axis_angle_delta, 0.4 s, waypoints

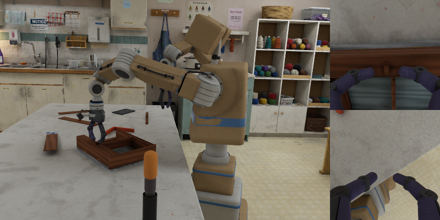R 332 -271 154, 0 0 -100, -35 -94 0, 26, tips 0 -21 146, 0 21 147. L 496 220 76, -1 5 -100, 84 -54 -4, 36, tips 0 29 131, 0 -24 131. Base. Camera -115 1292 506, 27 -94 -23, -96 -28 3

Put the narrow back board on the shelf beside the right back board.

right position: 0.0 0.0 0.0; thumb: 0.0 0.0 0.0; index: 0.0 0.0 0.0
left position: 0.1 0.0 4.8; gripper: 3.3; thumb: 0.0 -0.4 0.0; index: 0.0 -0.1 0.0
base: 0.0 0.0 0.0
